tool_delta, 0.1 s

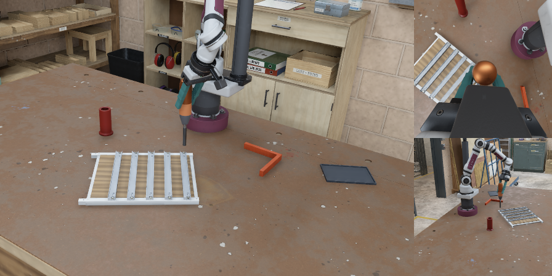R -34 501 1191, -28 90 34, 77 -1 64, 36. Camera 690, 3 46 89, 100 -6 0

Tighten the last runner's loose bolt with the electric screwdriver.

R497502511500502503490
